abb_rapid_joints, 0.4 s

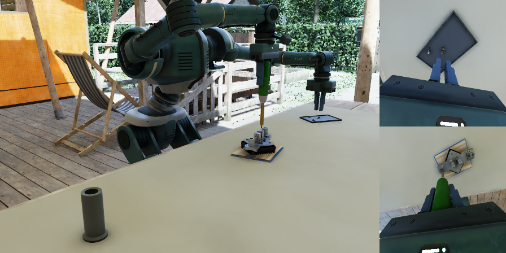R joints 111 15 -93 93 -71 92 77, 422 -2 221, 1 -1 -100, 0 -100 1, 32. L joints 54 74 -53 93 -99 92 104, 432 461 56, 0 0 -100, 100 -4 0, 11. Torso joints 292. Base. Camera 1005 -1003 379, -65 71 -26, 74 67 -1
T_ROB_R: MoveAbsJ [111.0,14.8,-93.2,92.5,-70.5,91.6,77.2], vmax, fine, tool0;
T_ROB_R: g_MoveTo 31.5;
T_ROB_L: MoveAbsJ [53.7,73.8,-53.1,92.8,-99.4,92.2,103.6], vmax, fine, tool0;
T_ROB_L: g_MoveTo 10.7;
Set_torso [291.7];
Set_base [0.0,0.0,0.0];

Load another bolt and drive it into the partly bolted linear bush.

T_ROB_R: MoveAbsJ [111.0,14.6,-93.2,92.7,-70.5,91.5,77.5], vmax, fine, tool0;
T_ROB_R: g_MoveTo 0.0;
T_ROB_L: MoveAbsJ [53.4,73.9,-53.2,92.7,-99.5,91.7,103.7], vmax, fine, tool0;
